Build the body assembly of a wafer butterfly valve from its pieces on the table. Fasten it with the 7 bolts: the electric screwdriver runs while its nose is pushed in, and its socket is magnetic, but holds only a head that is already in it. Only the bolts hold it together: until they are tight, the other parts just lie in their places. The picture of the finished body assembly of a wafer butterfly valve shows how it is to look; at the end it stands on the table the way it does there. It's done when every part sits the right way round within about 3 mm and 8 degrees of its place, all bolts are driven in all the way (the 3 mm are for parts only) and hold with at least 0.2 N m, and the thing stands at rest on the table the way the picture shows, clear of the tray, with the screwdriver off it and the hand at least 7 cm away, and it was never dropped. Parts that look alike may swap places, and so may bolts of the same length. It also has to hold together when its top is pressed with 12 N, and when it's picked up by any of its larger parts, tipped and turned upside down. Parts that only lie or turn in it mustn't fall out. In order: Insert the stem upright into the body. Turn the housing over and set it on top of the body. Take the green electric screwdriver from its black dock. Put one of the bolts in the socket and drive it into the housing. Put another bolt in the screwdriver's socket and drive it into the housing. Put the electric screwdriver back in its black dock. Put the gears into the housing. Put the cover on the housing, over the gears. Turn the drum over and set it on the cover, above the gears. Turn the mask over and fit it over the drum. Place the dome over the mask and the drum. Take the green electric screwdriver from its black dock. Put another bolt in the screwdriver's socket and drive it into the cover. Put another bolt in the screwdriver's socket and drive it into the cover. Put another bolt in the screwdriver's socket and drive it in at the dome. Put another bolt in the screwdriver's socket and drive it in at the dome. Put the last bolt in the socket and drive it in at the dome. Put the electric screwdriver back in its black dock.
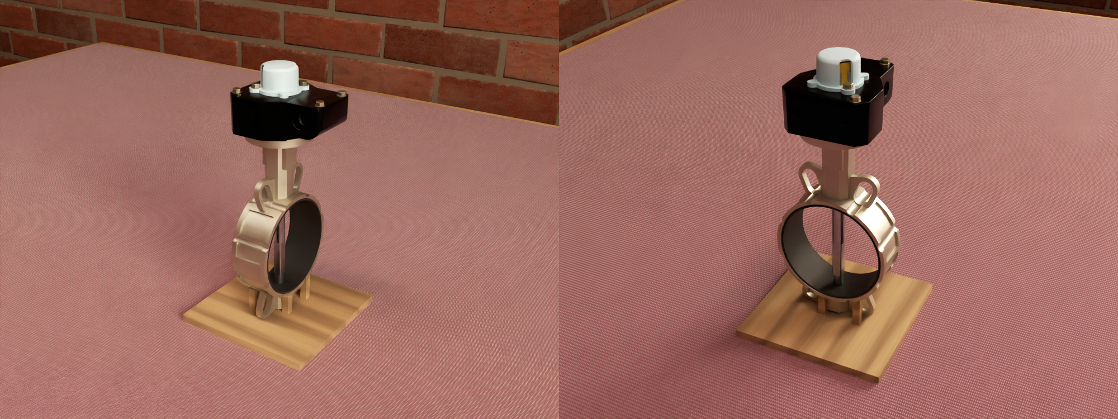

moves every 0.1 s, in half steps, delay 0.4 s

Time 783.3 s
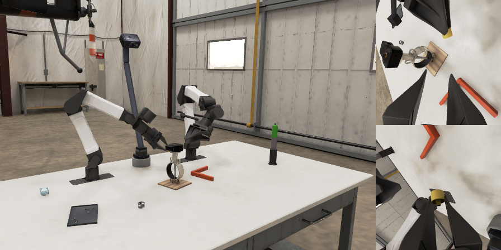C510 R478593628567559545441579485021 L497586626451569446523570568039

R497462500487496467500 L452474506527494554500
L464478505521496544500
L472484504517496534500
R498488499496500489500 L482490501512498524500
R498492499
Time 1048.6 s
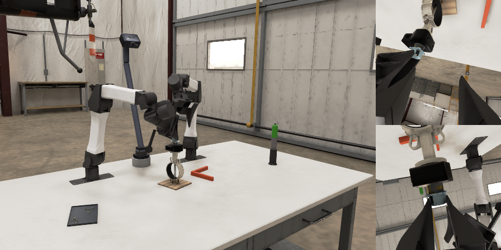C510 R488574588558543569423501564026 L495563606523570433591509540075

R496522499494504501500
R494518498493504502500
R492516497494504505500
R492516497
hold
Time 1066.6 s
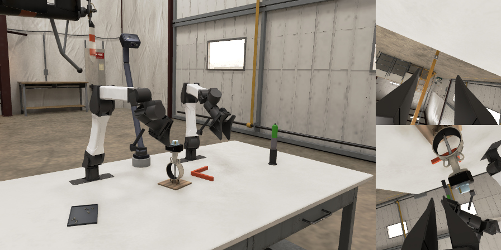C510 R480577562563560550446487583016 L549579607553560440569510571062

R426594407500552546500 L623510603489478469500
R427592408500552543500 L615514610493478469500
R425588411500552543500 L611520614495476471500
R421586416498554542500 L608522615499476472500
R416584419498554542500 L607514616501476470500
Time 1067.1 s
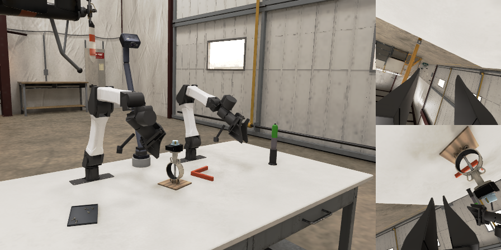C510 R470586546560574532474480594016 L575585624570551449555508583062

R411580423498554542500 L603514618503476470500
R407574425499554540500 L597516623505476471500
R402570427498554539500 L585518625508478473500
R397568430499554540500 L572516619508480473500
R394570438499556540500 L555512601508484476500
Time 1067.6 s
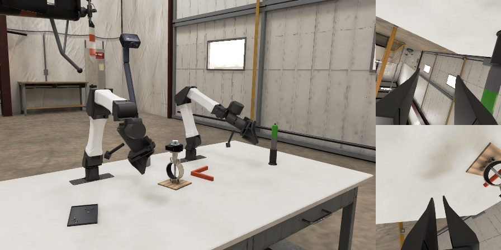C510 R458598533550585517505478597016 L594590646584541465538503593062

R393570442501554538500 L538506572508490481500
R394572448501554538500 L524502544507496485500
R390570452499554537500
R388570458499554537500
R387568466499554537500
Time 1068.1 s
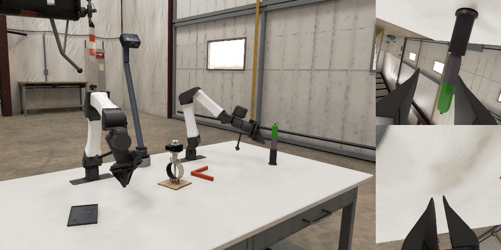C510 R442607521536593504536482592016 L609594670593531482520496598062

R392562472497554536500 L499512502
R402556477499548534500
R417546483498542529500
R437536486499532524500
R456528491499524517500
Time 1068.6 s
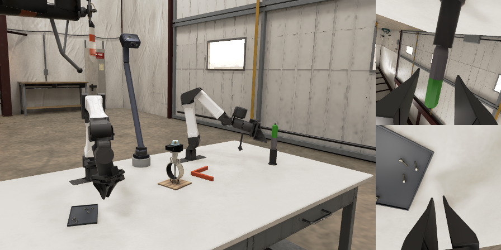C510 R425616513518598496563492577016 L612592675596525485517493598062

R471524495
hold
hold
hold
hold
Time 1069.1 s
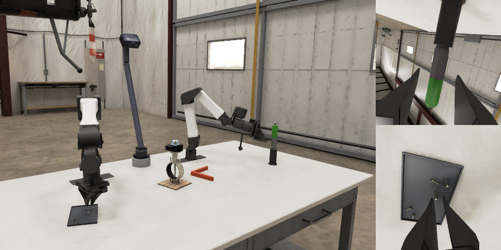C510 R412621510503600492578503562016 L612592675596525485517493598062

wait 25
L498516503
hold
hold
hold
hold
hold
hold
hold
hold
hold
hold
hold
hold
hold
hold
hold
hold
hold
hold
hold
hold
hold
hold
hold
L506508502502500501500
L517500501500500500500
L534502499499498502500
L554506496500498503500
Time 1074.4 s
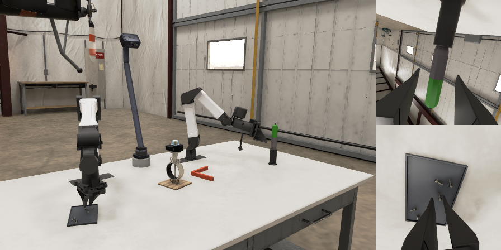C510 R411621509501600491580505560016 L612592675596525485517493598062

L570504491500498503500
L576506491500498503500
L567508492
L555510495500498503500
L541506499
L531500499
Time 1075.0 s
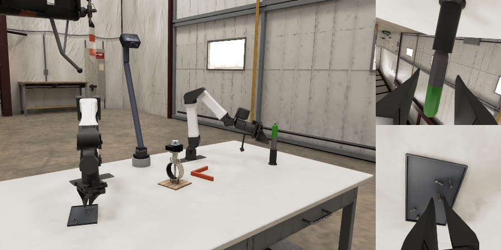C510 R411621509501600491580505560016 L616595674595527485517493598062

hold
hold
hold
hold
hold
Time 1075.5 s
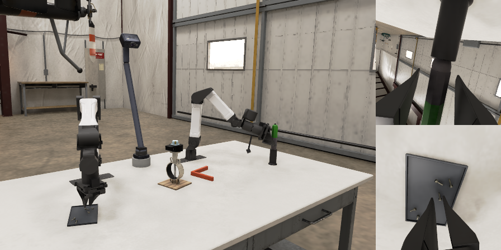C510 R411621509501600491580505560016 L624597673594530486517493598062

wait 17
L512496501500498500460
hold
hold
hold
hold
hold
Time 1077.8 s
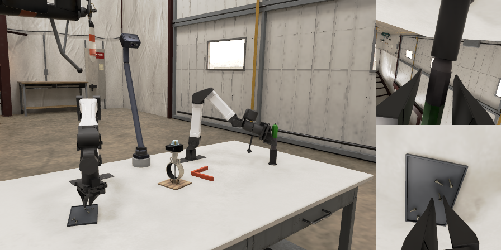C510 R411621509501600491580505560016 L625597673595529486517493598045

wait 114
L514472501497500490500
L521426499494500478500
L525392497495498471500
L525370497495498468500
L523344493493498467500
L520314490
L515284487490498464500
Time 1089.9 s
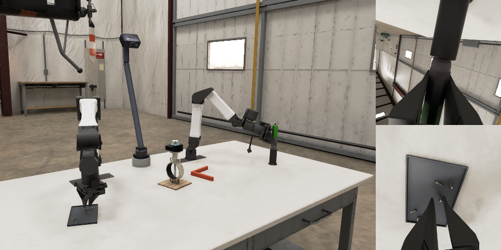C510 R410621510500600492580505560016 L625596673595530486517493598030

L512264484
L511276470489502469500
L511316447489508479500
L511352415487514485500
L509370375482524484500
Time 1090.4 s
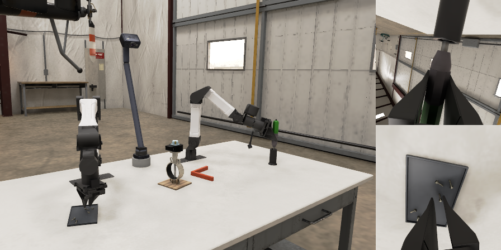C510 R410621510500600492580505560016 L626587672595529486517492598030

L501386346480530487500
L492404334480532490500
L485420331479532494500
L478428333479532494500
L471426335478532493500
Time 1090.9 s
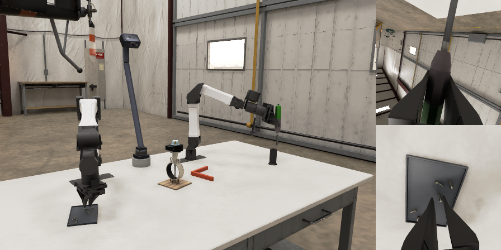C510 R410621510500600492580505560016 L626567662595525479523495597030

L463420339476532492500
L456414339475532490500
L448408338472532491500
L441404338472532491500
L434404340472532494500
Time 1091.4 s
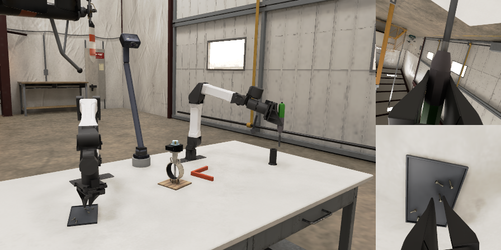C510 R410621510500600492580505560016 L621563634587528460542502591030

L428404342471532495500
L419408346472532496500
L411410350471532498500
L401412354473532499500
L390412358474532500500
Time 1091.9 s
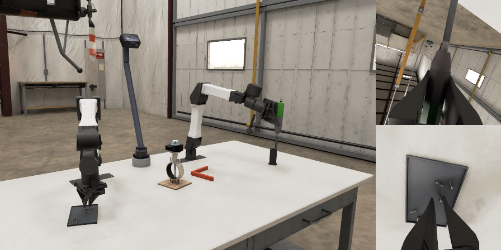C510 R410621510500600492580505560016 L610559607577529442558509581030

L382412362473532502500
L375412367473532502500
L371414377473530502500
L368416387474530505500
L364416394474528505500
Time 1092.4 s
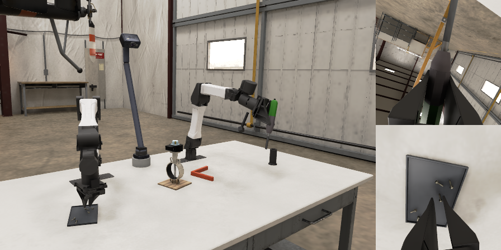C510 R410621510500600492580505560016 L593555583563529428571517568030

L362416400475528506500
L358418402474528508500
L354420407474528508500
L349424413475528509500
L346428421477526510500
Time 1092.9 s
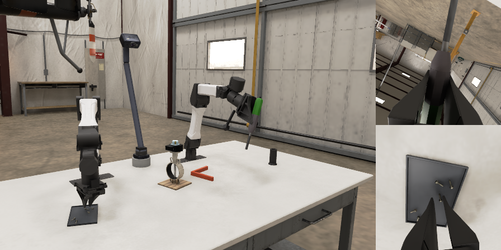C510 R410621510500600492580505560016 L569551564546529416582524553030

L344428430476526512500
L344426434474526510500
L344424437470526512500
L349440441470524512500
L352470446475522513500
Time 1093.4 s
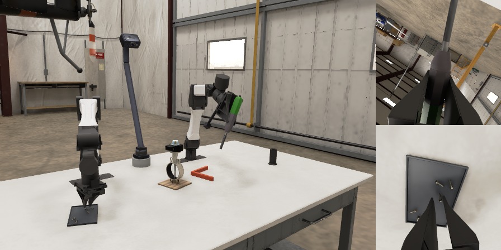C510 R410621510500600492580505560016 L542548550528529409588530537030

L352494453477522513500
L350506455477522513500
L345520461479522514500
L342524466479522517500
L338520473476522517500
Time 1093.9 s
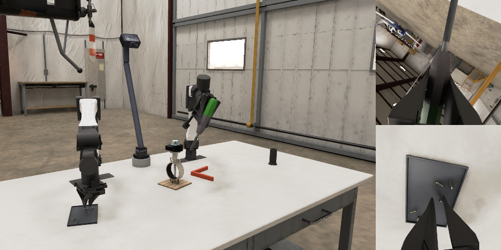C510 R410621510500600492580505560016 L514549542510530405591537521030

L335512481475522519500
L337502488475522519500
L341494493474522520500
L354488495474518520500
L370486495474516520500
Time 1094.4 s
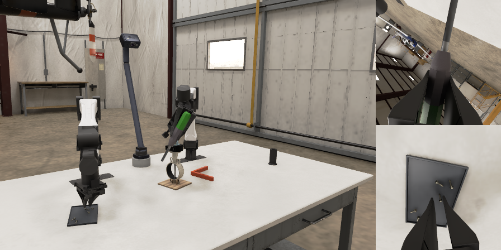C510 R410621510500600492580505560016 L486563540493533406591541508030

L395482492475512519500
L425472485
L452462480476502514500
hold
hold
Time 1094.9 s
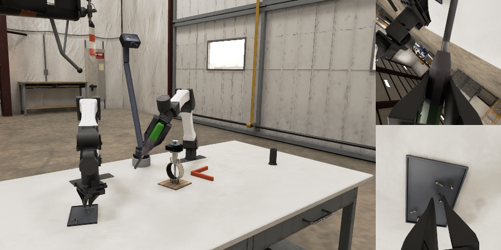C510 R410621510500600492580505560016 L460572543478533408588547495030

hold
hold
hold
hold
hold
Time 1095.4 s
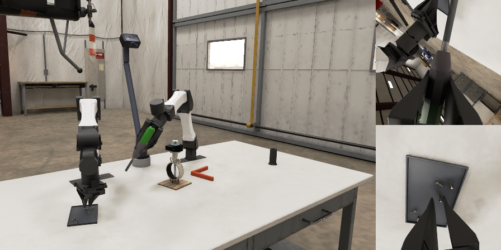C510 R410621510500600492580505560016 L453575544474532409587549492030

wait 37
R498514499
R506512495502500501500
R511516493503498500500
R512522491504496501500
R512528491506498502500
R513530490506498502500
R512528491506498502500
R511524493
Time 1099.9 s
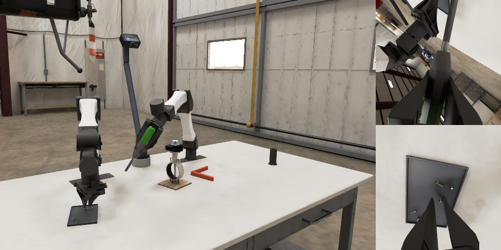C510 R411622510500600492580504560016 L453575544474531409587549492030

R509520495504498501500
R506516495
hold
hold
hold
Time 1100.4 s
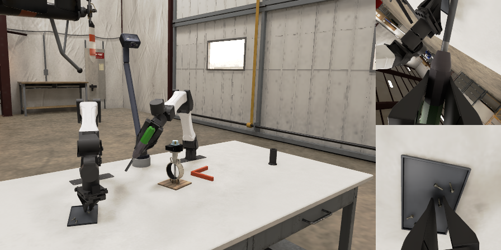C510 R412626510499600496579503561016 L453575544474531409587549492030

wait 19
R506510495502498501484
hold
hold
hold
hold
hold
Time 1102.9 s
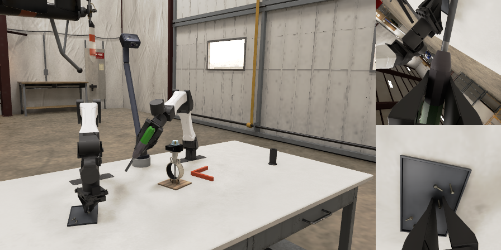C510 R411626510499600496579503561004 L453575544474532409587549492030

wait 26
R508494493498498499500
R509472492494494498500
R509460489492486497500
R509456489492476497500
R510462490492462497500
R508472493495452496500
R508480496495442496500
R508484496497438498500
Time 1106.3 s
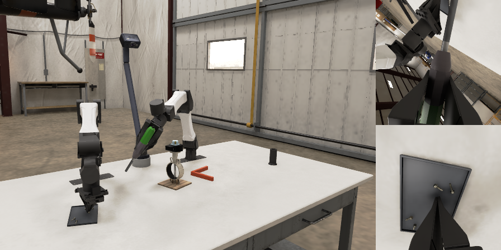C510 R412626510499600496579503561001 L453576544474532409587549492030

R506486499498434499500
R504486498498432499500
R502484497497432498500
R504484495496432499500
R504482495496432499500
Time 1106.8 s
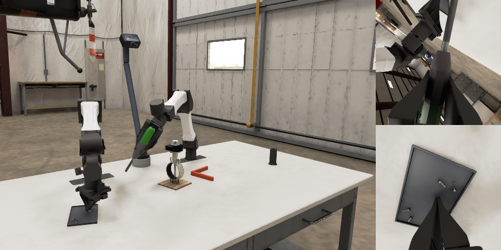C510 R412624508500600495565504576001 L453576544474532409587549492030

R506484492494432498500
R506492492497438498500
R506504495497448498500
R507518498500460497500
R509528502503472500500
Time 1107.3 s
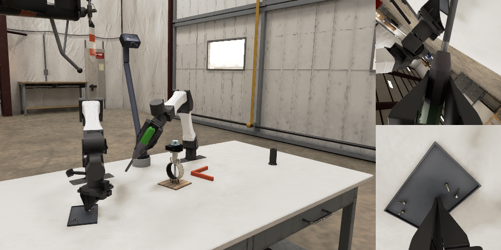C510 R411624509500600497536503593001 L453576544474532409587549492030

R509526502
R511520499501488498515
R510518500501490498509
hold
R510518500
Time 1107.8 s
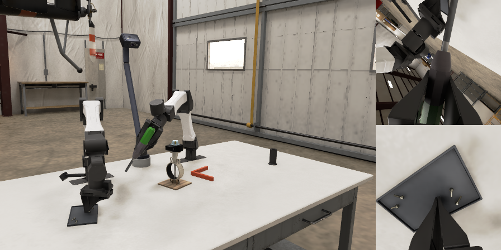C510 R411626509500600498511502599001 L453576544474532409587549492030

hold
hold
hold
hold
R512518491498496496500
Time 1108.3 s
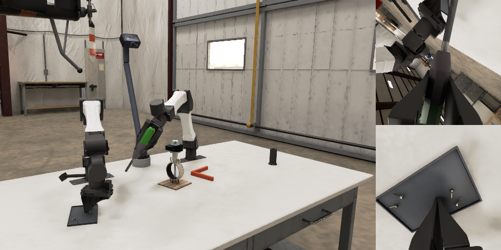C510 R411626509499600499509501600001 L453576544474532409587549492030

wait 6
R509512492
R502494497497498498500
R500476500494500498500
R499464502491500498500
R498454503488500496500
R499452504
R499458504488498496500
hold
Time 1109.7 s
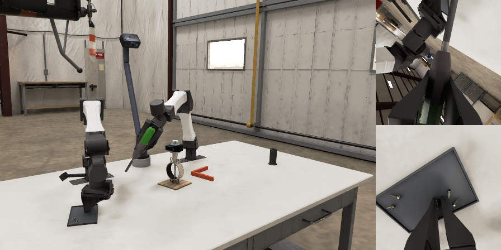C510 R411626510499600500508500600010 L453576544474532409587549492030

R499484507
hold
hold
hold
hold
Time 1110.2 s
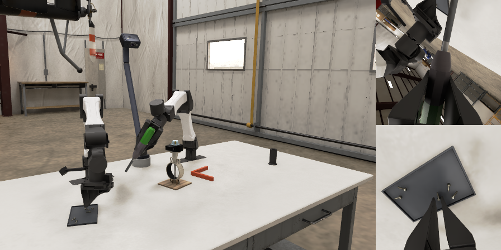C510 R411620509501600495508505600010 L453576544474532409587549492030

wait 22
R500490503498502499505
R500490503498508499500
R500490503497518498497
R500490503498534496500
R502490501498554496500
R503490500498572496500
R504490495498592493500
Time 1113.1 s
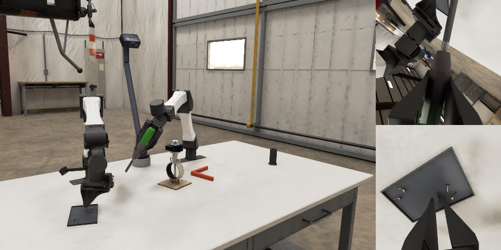C510 R411620510500600495508505600015 L453576544474532409587549492030

R501496496501612493500
R499504502503630492500
R499508507507644491500
R503508510507656491500
R505506509506664489500
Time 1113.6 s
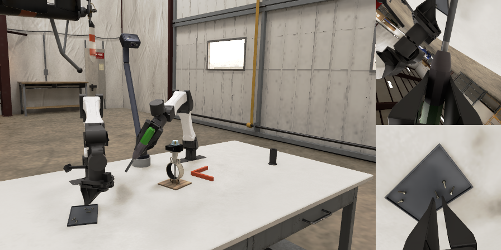C510 R411619510501600493531506595012 L453576544474532409587549492030

R507504508506670489500
R508504506504674488500
R510504503505676486500
R510506503505674486500
R509506505505668486500
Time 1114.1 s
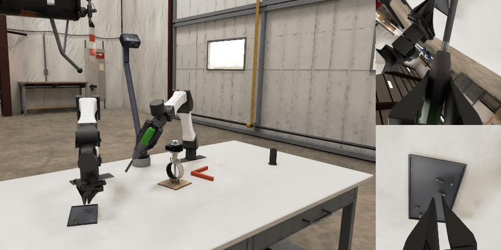C510 R410619510501600492586503551012 L453576544474532409587549492030

R510500503501662488500
R512490494497650490500
R513480487492640491500
R509480482492624491500
R505484484492608491500
